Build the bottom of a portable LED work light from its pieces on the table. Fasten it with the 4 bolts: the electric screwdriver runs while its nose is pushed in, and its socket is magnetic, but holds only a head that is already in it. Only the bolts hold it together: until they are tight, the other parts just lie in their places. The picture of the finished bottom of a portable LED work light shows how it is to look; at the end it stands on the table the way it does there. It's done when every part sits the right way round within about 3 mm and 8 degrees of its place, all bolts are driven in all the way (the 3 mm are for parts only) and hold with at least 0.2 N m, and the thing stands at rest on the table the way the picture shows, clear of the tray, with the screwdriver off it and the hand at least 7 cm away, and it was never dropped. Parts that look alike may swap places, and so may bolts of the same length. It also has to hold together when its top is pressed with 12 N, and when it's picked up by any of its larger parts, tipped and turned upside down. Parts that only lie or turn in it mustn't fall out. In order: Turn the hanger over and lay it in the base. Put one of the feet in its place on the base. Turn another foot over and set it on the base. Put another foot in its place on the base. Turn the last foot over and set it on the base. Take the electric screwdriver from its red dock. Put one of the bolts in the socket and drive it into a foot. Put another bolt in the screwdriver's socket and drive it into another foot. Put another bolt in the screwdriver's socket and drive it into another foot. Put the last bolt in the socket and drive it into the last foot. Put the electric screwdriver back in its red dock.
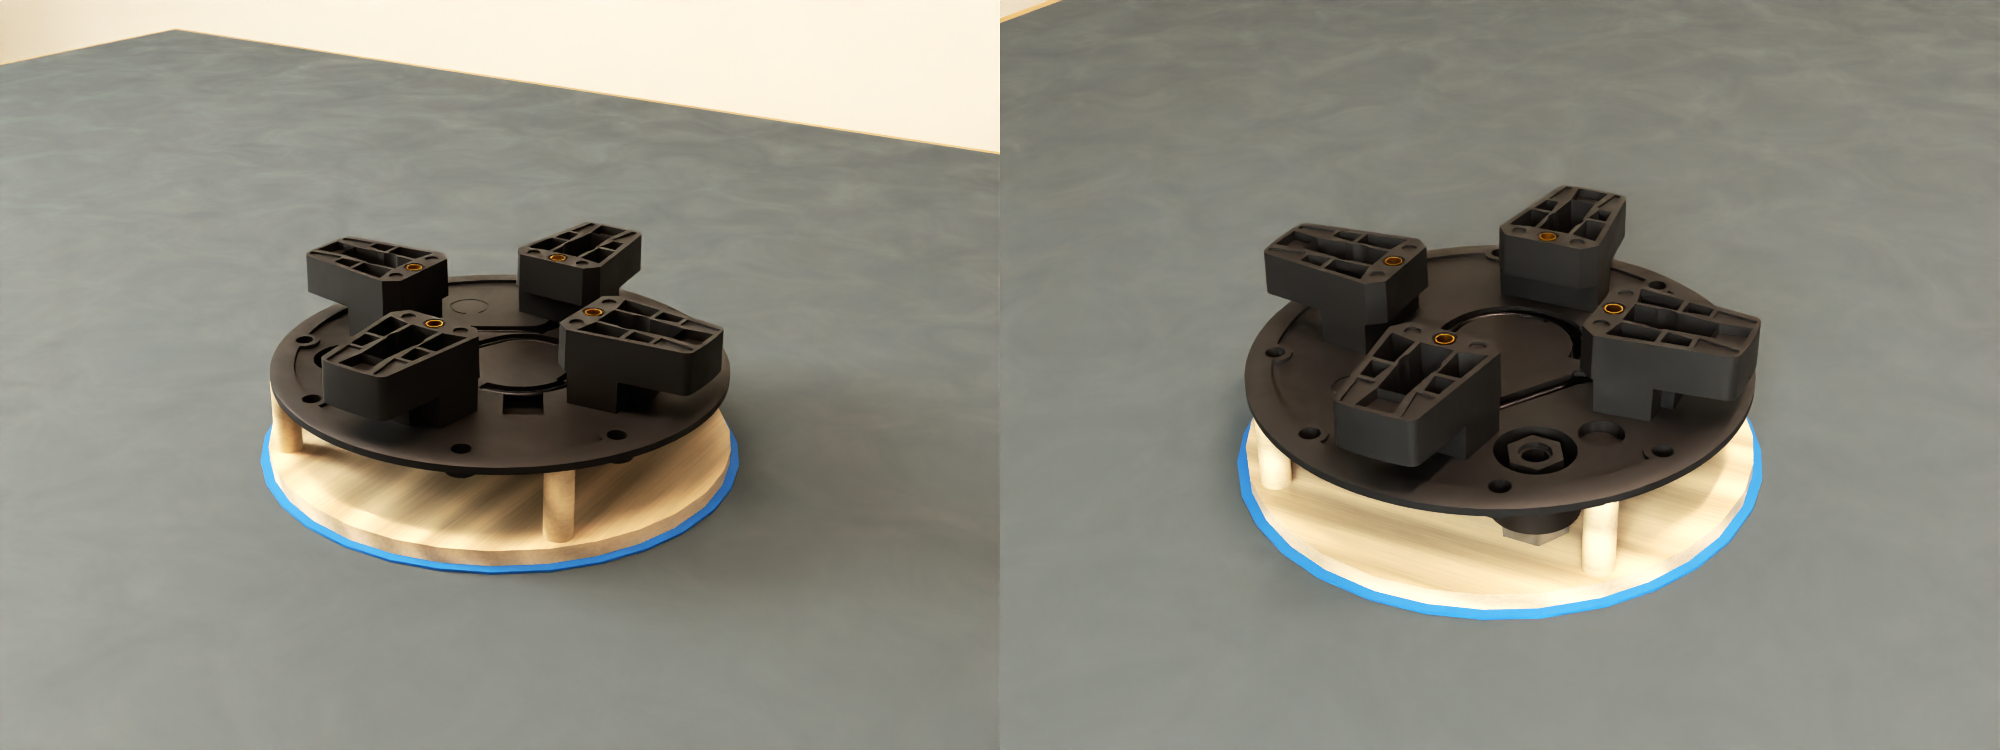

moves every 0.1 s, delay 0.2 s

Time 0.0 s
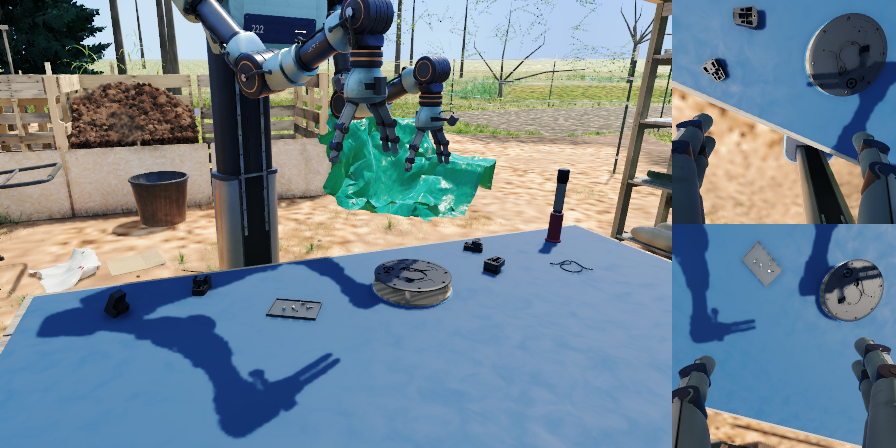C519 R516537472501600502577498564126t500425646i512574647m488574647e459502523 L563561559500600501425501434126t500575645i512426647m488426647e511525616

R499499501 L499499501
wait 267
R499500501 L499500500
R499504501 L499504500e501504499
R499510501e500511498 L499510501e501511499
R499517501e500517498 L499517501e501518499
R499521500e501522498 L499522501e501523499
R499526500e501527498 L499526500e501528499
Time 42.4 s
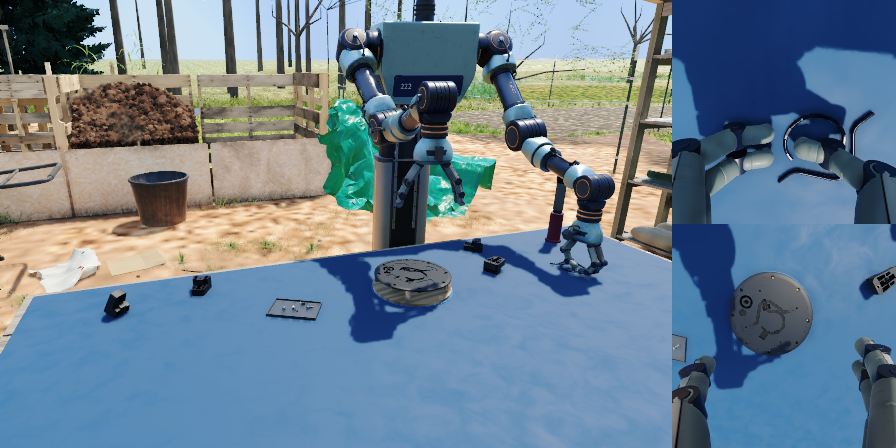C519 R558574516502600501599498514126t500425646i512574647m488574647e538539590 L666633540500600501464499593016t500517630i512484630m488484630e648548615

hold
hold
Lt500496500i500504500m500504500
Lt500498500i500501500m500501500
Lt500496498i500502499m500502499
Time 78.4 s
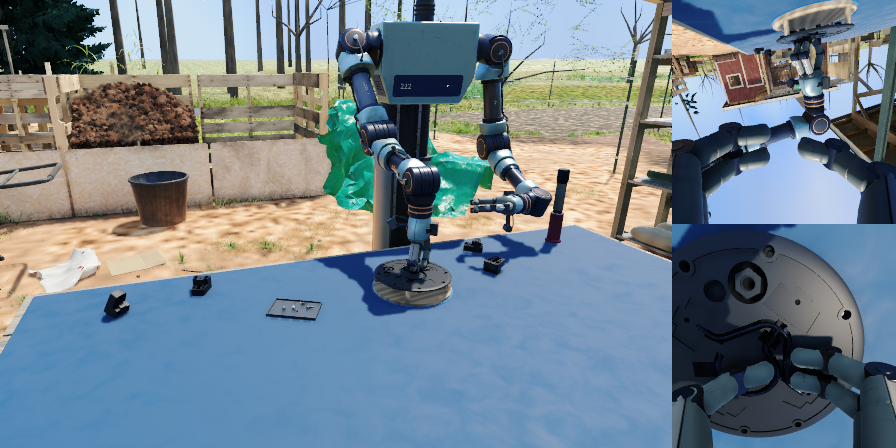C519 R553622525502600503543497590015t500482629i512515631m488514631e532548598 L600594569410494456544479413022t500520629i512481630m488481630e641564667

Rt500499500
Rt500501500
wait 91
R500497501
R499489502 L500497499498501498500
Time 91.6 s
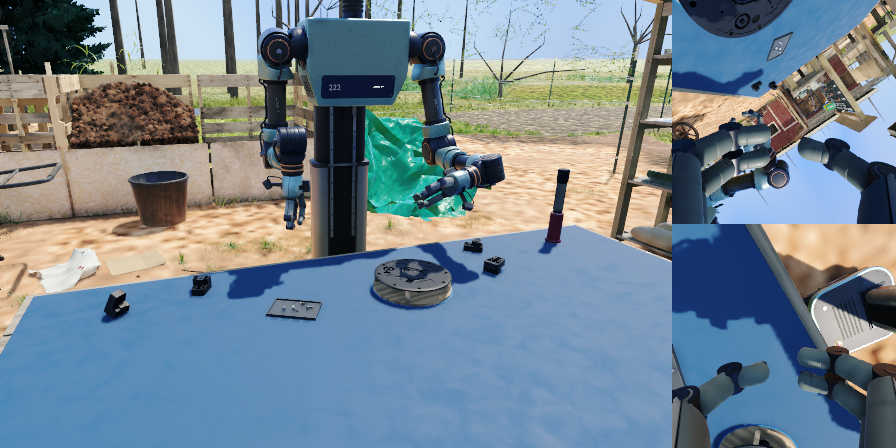C519 R470603551500600503518497598023t500479629i512519630m488519631e453565624 L549580538412524460518438424022t500520629i512481630m488481630e588564641

B513431512
B512437512
B512440511
B511443511
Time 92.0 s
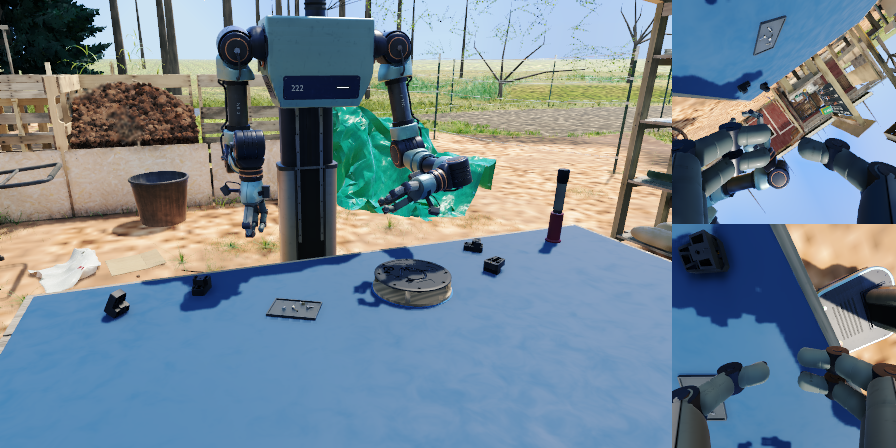C519 R445603536500600503514497599023t500479629i512519630m488519631e426565609 L525580526413524456521438424022t500520629i512481630m488481630e560564631

B510448510
B509454509
B507460507
B506466506
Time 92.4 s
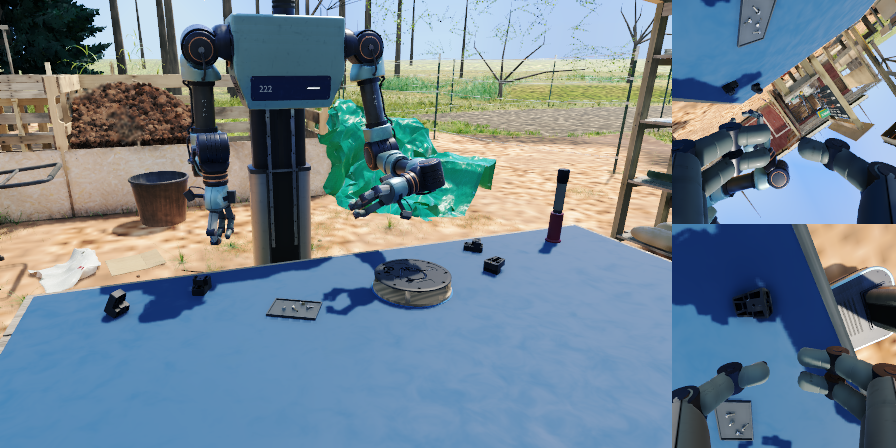C519 R427603524500600503511497599023t500479629i512519630m488519631e405565596 L507580517415524454523438425022t500520629i512481630m488481630e538564622

B505474505
B503482503
B502490502
hold
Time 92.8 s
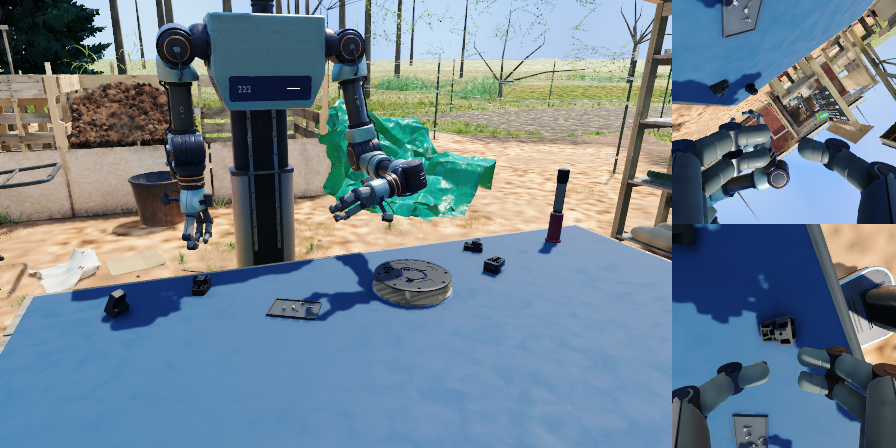C519 R416603517500600503510497600023t500479629i512519630m488519631e392565588 L497580511415524452525438426022t500520629i512481630m488481630e524564616

hold
hold
hold
hold
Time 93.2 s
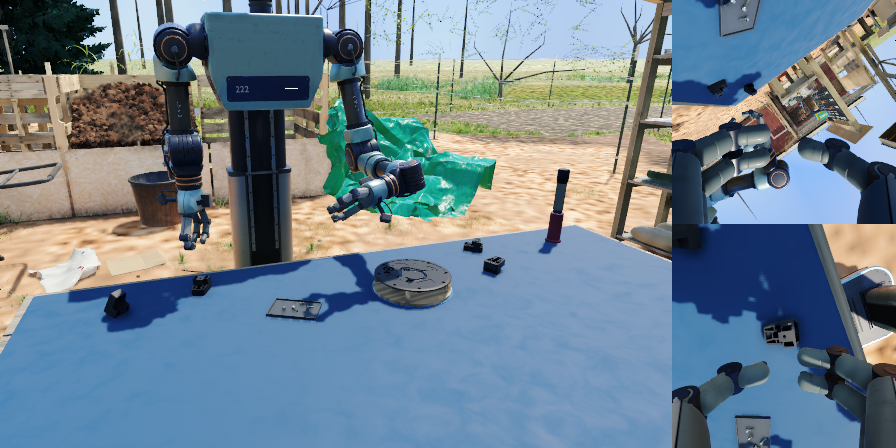C519 R416603517500600503509497600023t500479629i512519630m488519631e390565586 L496580511415523452525438426022t500520629i512481630m488481630e522564615

hold
hold
hold
hold
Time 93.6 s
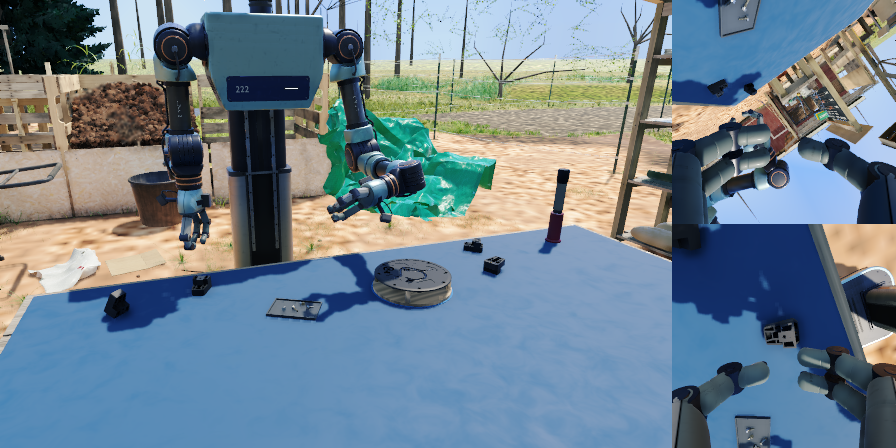C519 R416603517500600503509497600023t500479629i512519630m488519631e390565586 L496580511415523452525438426022t500520629i512481630m488481630e522564615

hold
hold
hold
hold
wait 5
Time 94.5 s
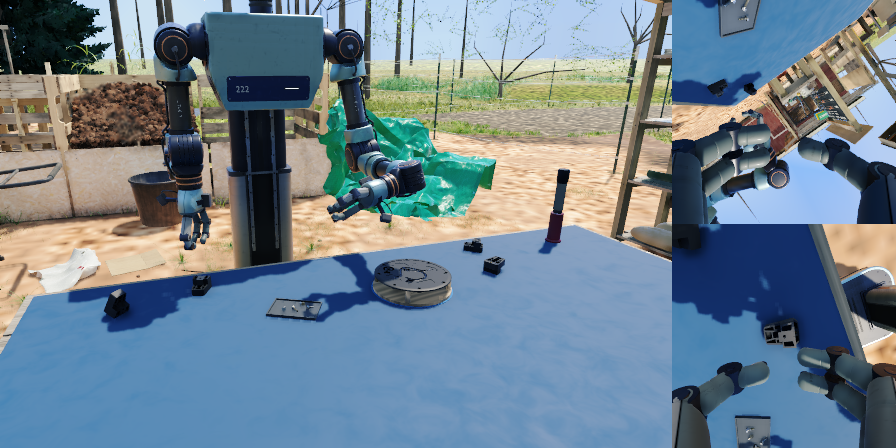C519 R416603517500600503509497600023t500479629i512519630m488519631e390565586 L496580511415523452525438426022t500520629i512481630m488481630e522564615

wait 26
Lt500502502i500498502m500498502
Lt500513511i500487511m500487511
Lt500530517i500467517m500467517
Lt500547514i500457515m500457515
Lt500540506i500462506m500462506
Lt500526499i500478500
Lt500512498i500487498m500487498
